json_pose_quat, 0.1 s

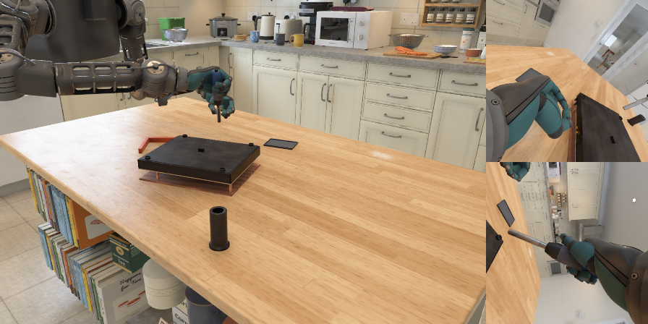R 672 -101 263, 85 13 -50, 10 91 41, 0, tips 64 97 79, 21 37 81, 5 31 65, -11 34 68. L 509 127 131, 31 -83 -46, -90 -41 14, 0, tips 17 -40 105, 19 -52 107, 7 -45 63, -10 -43 56. Base. Camera 1170 -1088 521, -40 84 -38, 90 43 -1
{"right": {"position": [0.672, -0.101, 0.263], "rotation": [0.473, 0.148, 0.854, 0.157], "gripper": 0.000, "thumb": [0.064, 0.097, 0.079], "index": [0.021, 0.037, 0.081], "middle": [0.005, 0.031, 0.065], "ring": [-0.011, 0.034, 0.068]}, "left": {"position": [0.509, 0.127, 0.131], "rotation": [0.331, 0.738, -0.428, 0.403], "gripper": 0.000, "thumb": [0.017, -0.040, 0.105], "index": [0.019, -0.052, 0.107], "middle": [0.007, -0.045, 0.063], "ring": [-0.010, -0.043, 0.056]}, "base": [0.000, 0.000, 0.000]}

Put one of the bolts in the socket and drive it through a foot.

{"right": {"position": [0.655, -0.050, 0.262], "rotation": [0.456, 0.121, 0.856, 0.213], "thumb": [0.065, 0.096, 0.080], "index": [0.021, 0.037, 0.077], "middle": [0.005, 0.033, 0.061], "ring": [-0.012, 0.036, 0.065]}, "left": {"rotation": [0.331, 0.737, -0.429, 0.403], "thumb": [0.018, -0.046, 0.102], "index": [0.020, -0.047, 0.104], "middle": [0.007, -0.044, 0.063]}}
